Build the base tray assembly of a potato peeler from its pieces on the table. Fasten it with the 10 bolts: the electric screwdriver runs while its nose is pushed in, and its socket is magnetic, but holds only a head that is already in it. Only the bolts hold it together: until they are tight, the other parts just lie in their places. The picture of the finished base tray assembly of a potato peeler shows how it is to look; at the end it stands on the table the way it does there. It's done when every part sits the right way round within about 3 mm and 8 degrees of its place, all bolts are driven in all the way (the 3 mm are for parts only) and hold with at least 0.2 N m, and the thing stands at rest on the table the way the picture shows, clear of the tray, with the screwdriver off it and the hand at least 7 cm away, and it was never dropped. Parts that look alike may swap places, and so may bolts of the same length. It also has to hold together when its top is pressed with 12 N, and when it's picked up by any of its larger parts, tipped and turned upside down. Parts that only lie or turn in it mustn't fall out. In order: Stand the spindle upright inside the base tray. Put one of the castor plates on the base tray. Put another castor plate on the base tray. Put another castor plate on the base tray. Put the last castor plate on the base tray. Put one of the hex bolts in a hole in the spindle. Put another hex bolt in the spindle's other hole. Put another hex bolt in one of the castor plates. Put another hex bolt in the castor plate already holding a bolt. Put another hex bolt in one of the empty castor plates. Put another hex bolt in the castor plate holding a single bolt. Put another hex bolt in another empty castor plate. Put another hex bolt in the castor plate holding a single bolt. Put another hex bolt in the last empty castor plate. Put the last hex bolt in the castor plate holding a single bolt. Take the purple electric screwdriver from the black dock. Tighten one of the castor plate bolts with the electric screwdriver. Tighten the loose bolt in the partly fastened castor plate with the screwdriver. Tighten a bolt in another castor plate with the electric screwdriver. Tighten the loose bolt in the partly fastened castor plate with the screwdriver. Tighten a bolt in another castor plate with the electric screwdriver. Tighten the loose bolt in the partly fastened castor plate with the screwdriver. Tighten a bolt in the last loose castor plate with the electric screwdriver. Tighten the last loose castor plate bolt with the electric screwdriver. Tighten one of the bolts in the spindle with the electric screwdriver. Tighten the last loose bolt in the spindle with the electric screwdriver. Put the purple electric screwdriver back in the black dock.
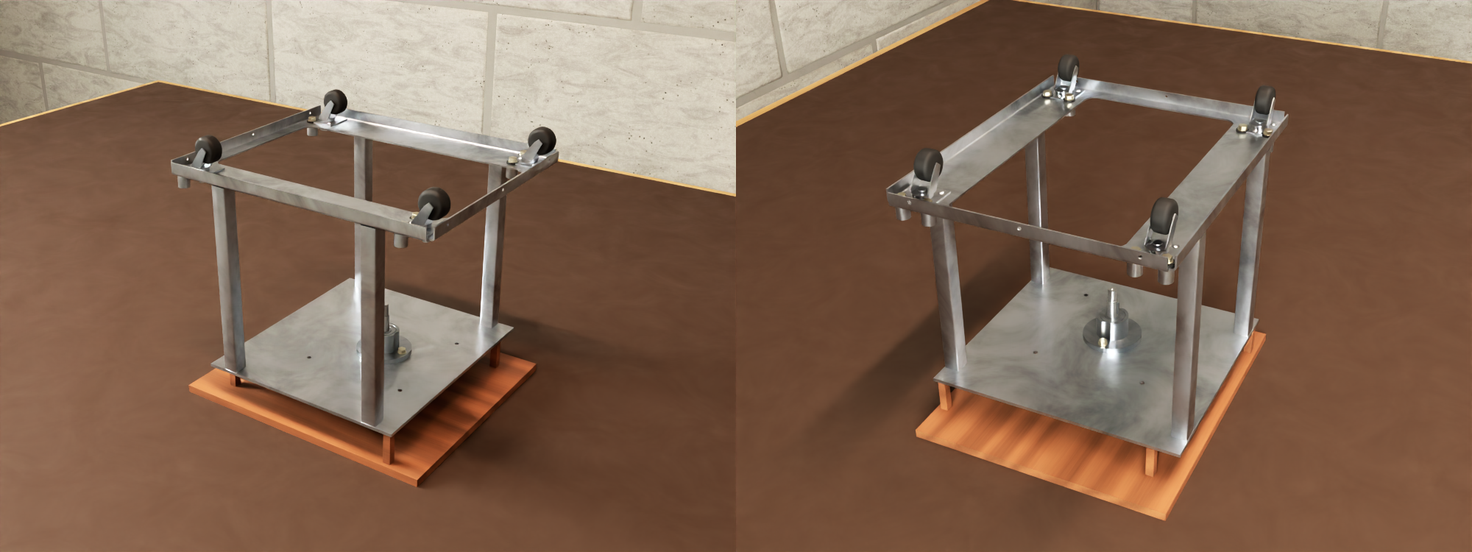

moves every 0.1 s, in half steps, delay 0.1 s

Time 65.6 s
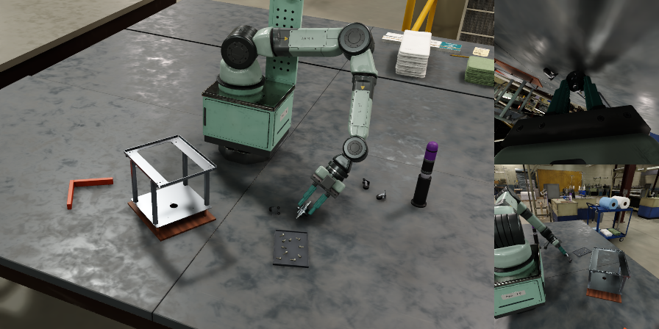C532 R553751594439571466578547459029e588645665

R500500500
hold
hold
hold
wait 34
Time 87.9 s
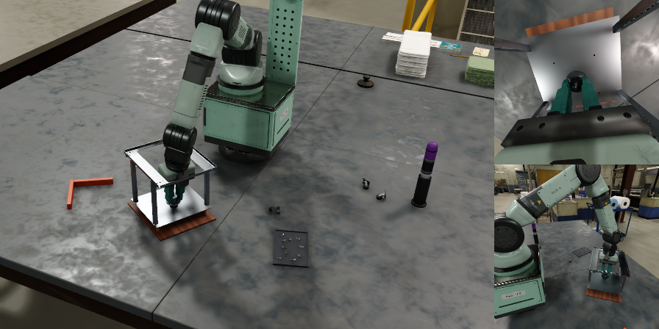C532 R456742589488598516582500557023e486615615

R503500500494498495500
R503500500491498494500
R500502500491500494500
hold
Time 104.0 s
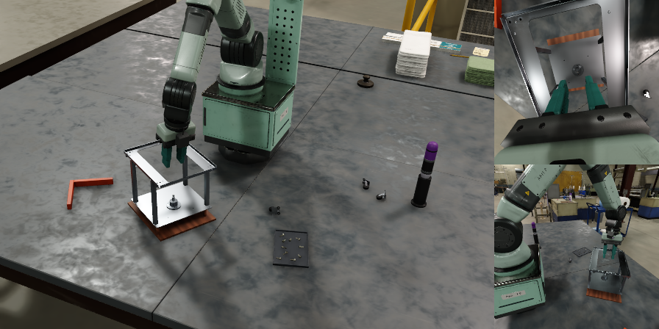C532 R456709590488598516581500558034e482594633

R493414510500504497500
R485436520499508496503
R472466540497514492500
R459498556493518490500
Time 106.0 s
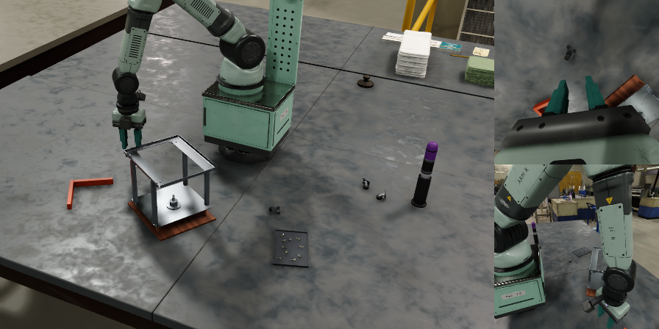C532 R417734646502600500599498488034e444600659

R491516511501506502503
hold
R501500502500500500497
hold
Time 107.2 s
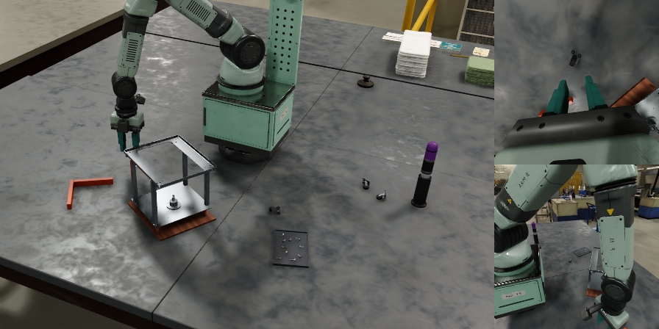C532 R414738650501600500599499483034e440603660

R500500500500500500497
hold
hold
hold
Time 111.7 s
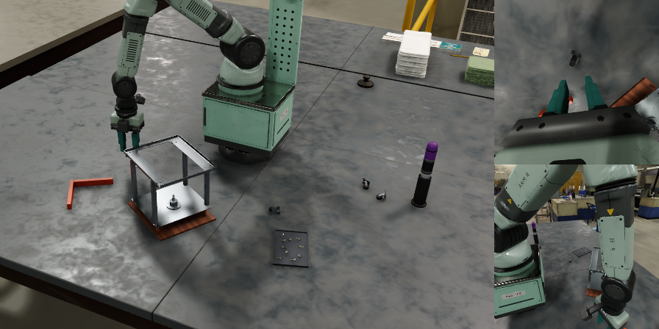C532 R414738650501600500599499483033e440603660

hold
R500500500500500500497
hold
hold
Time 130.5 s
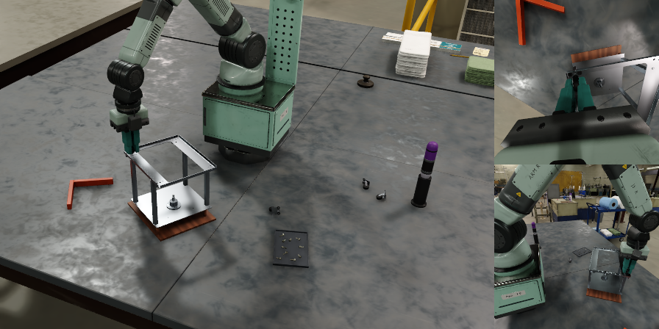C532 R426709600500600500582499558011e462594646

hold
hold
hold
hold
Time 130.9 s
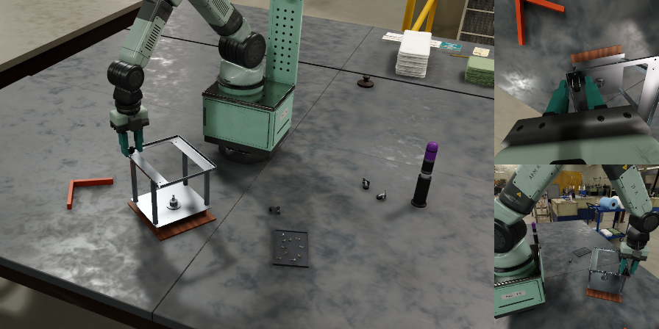C532 R426710600500600500582499558032e462594646

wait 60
R500496500
R501490502
R503480500
R511468502
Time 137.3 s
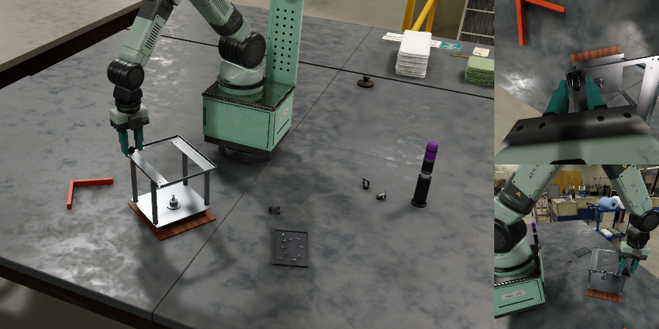C532 R427708600500600500582499558032e462593646

R526462501
R552464500
R573474499
R593484500500504500500
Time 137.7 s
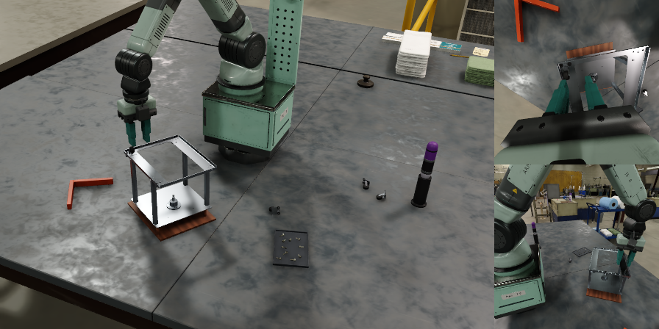C532 R434701600500600500582500558032e467589649

R604496502500508500500
R609504501500514500500
R610508500500520500500
R610510500500524500500
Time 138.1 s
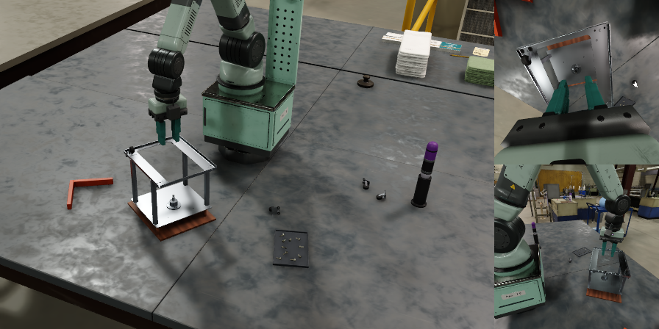C532 R456700600500600500586500551032e478583651

R609510501500524500500
R609510501499524498500
R609510501499526498500
R608514499500526500500
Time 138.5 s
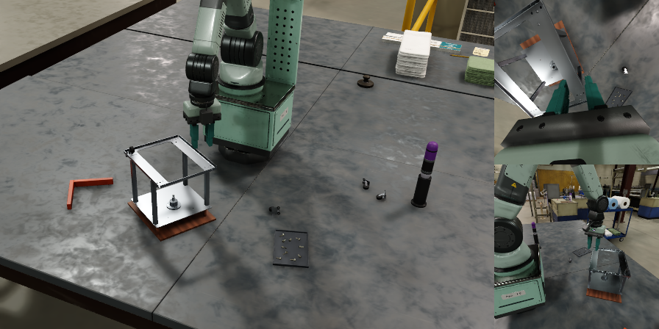C532 R479703600500600500594501535032e490581651

R602520498500524500500
R596538500499522498500
R582554501496518498500
R572572500493514497500
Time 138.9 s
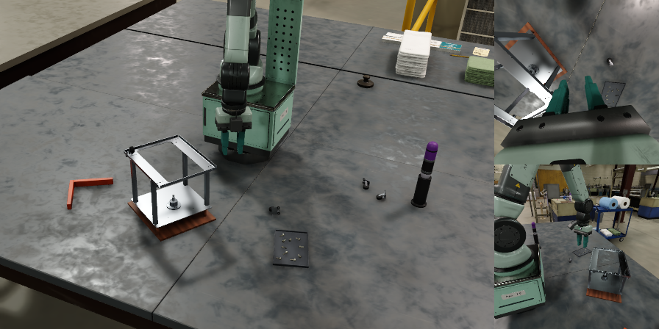C532 R500709600499600499598501519032e500582647

R566582499490510497500
R562588500488508497500
R560588499488504497500
R560588499486502498500
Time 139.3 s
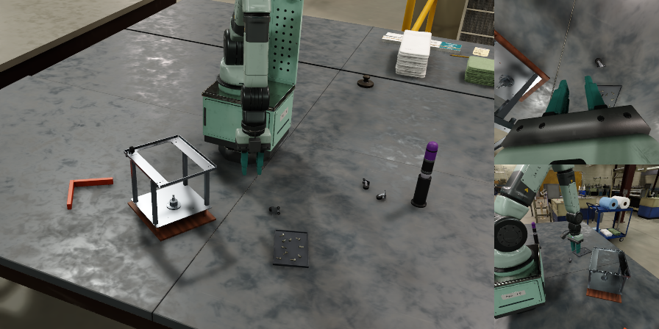C532 R512724600500600493599501512032e509590635

R560586501486500498500
R558582502486500498500
R549568499489500498500
R536550499492498499500
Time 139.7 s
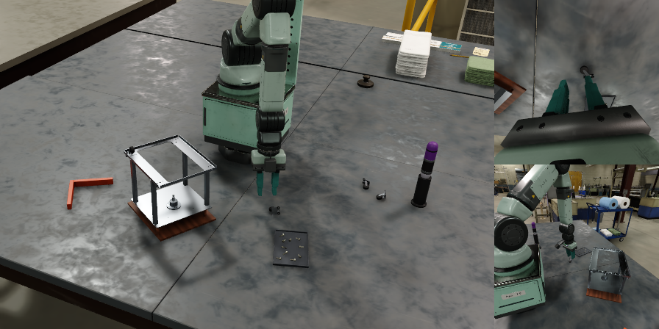C532 R526744600502599483599500511032e521604624

R522530499494500499500
hold
R503504500
hold
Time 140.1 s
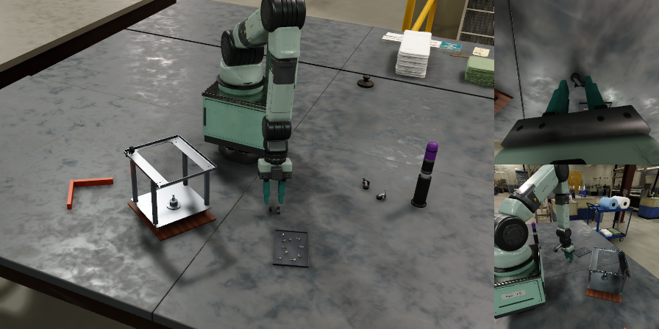C532 R530750600502598480599500511032e528611620

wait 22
R498506501
R497512502
R496522505500502500500
R496528505500504500500
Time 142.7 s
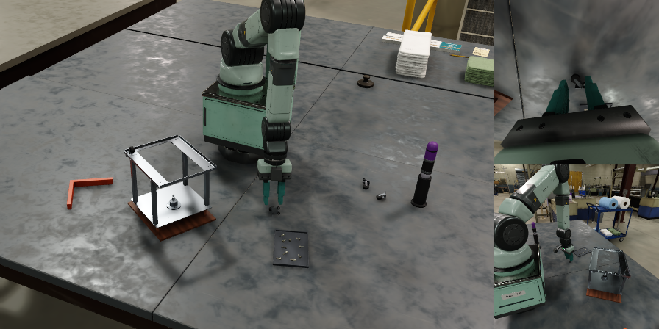C532 R529751600502598480599500511032e527612619

R497526502
R498516501
R500508500
hold
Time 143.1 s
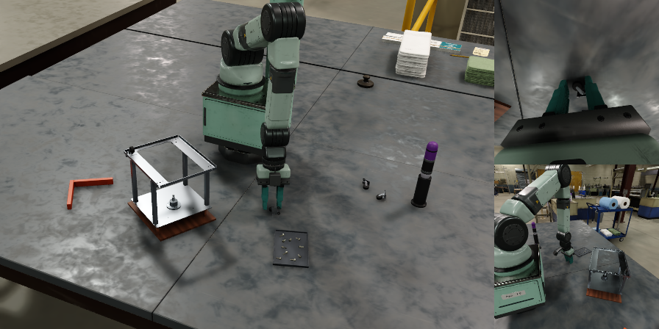C532 R529756600502598480600500509032e528617616

hold
R500500500500500500497
hold
hold
R500500500500500500497
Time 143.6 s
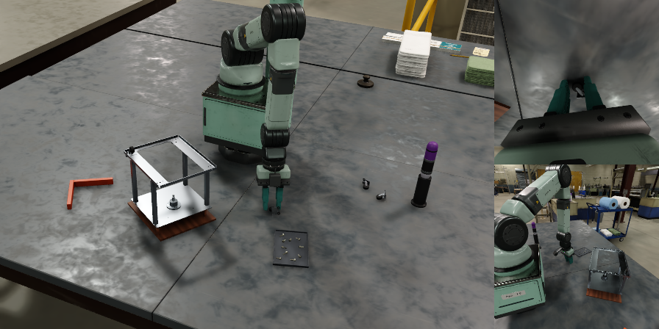C532 R529756600502598480600500509029e528617616

hold
R500500500500500500497
hold
R500500500500500500497
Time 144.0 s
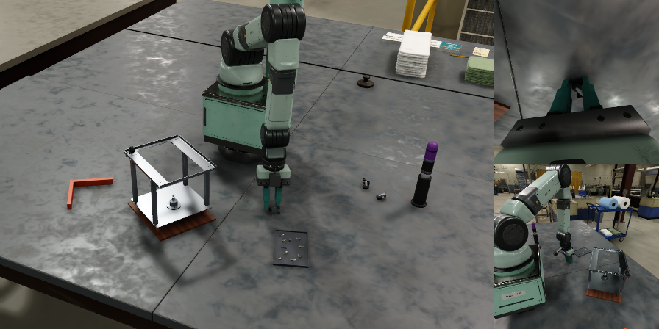C532 R529756600502598480600500509023e528617616

hold
R500500500500500500497
hold
R500500500500500500497
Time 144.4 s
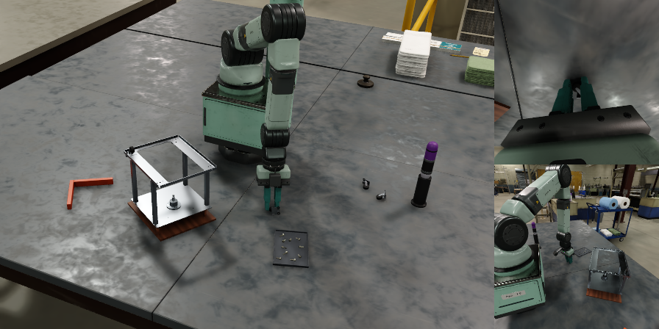C532 R529756600502598480600500509019e528617616

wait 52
R500498500
R500492500
R498486501503496505500
R500482500510492510500
R500480500518486519500
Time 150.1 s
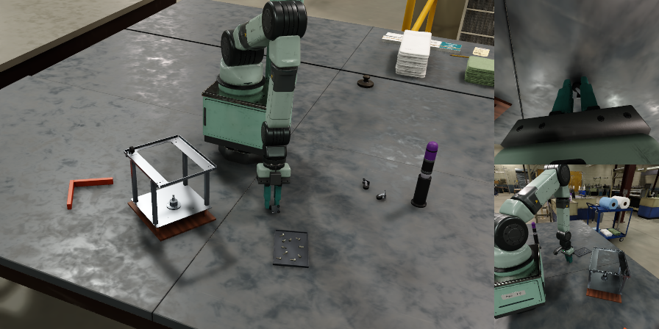C532 R529754601500598481599502511019e529615617

R499482498530478528500
R500486497540472535500
R500492497545470539500
R499492498549468541500
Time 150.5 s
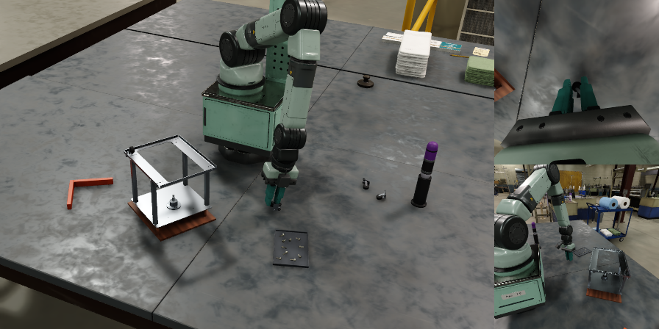C532 R529751600481598503594517530018e542615624

R498492497551470537500
R499494498553472533500e536576484
R499494498558474532500
R499494498558476530500
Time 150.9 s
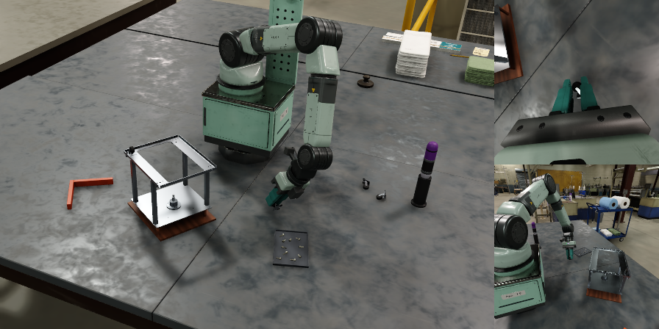C532 R529749599453583531579523557018e553628623

R498494497560478529500
R498498497556480524500
R500502497551484520500
R500506500539490514500
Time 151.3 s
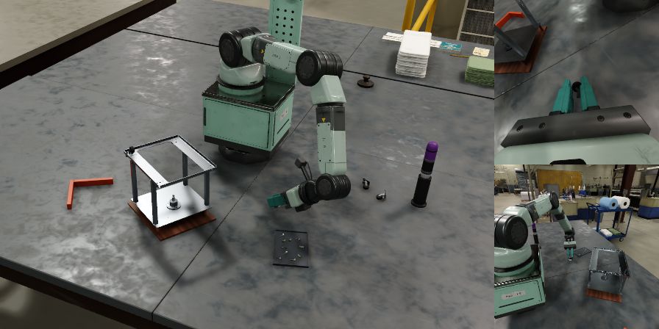C532 R529748598433555551565509576018e555649618

R498512501526494509500
R497514500513498505500
R499512498
R500510500501500502500
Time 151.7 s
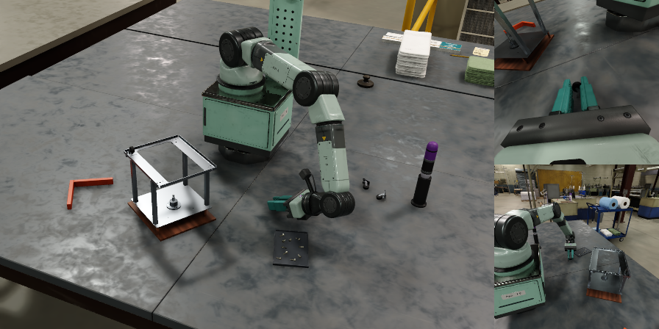C532 R529750598429542556562500579018e554663616

hold
R500502500500500500517
hold
hold
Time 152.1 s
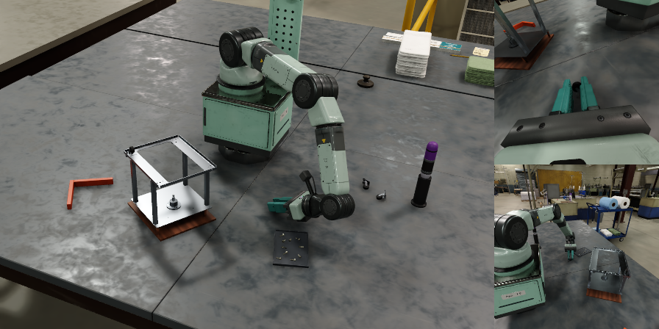C532 R529751598428541556562500579020e554665616

hold
hold
hold
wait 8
R500496500
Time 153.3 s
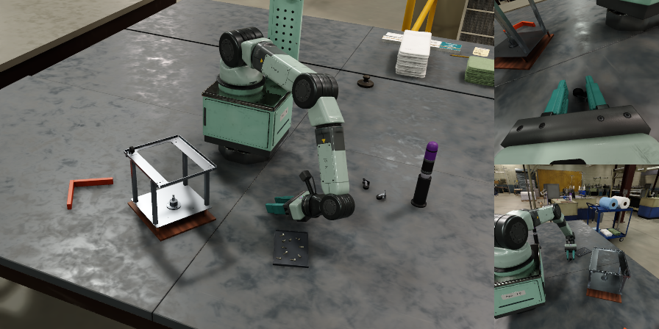C532 R529751598429542556562500579035e554664616

R502490499
R503482498497500500500
R503474498493504500500
R505472497483510500497
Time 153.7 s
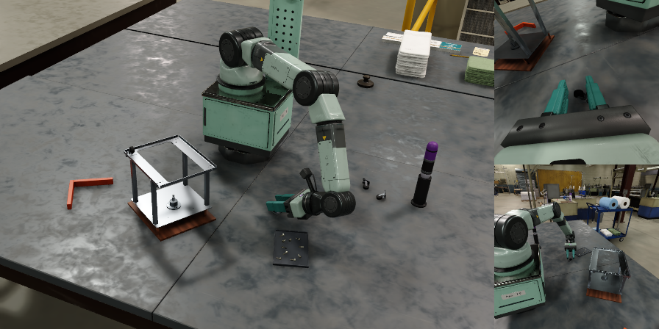C532 R529749598429542556562501579035e554662616

R505478497467516499500
R503488498453524499500
R503496498444532498497
R503502498440536496500e509426523
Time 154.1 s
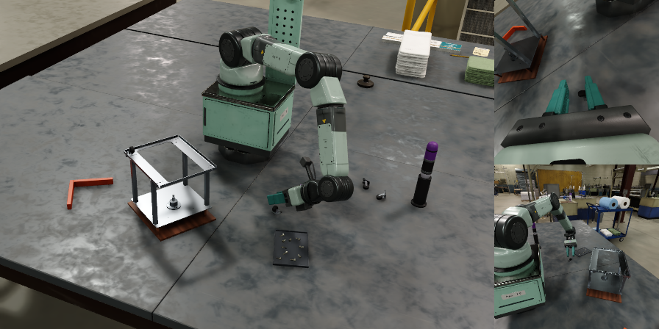C532 R530744597436557552572521566029e555650617

R502504499440540496497
R502506499439546494500
R502506499441550490497
R503504498445554488500
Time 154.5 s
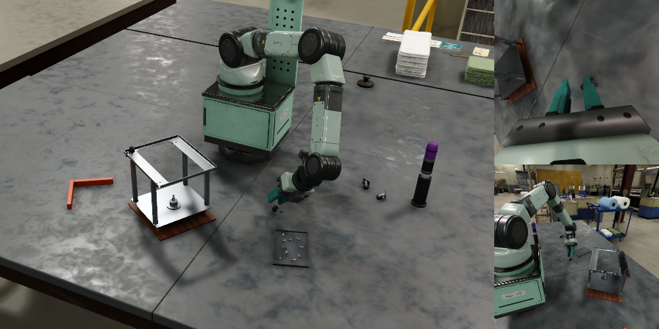C532 R530745597451577541586538533026e556635622

R502504496448558486500
R503506498452560481500
R503506498455562478500
R503504498459562477500
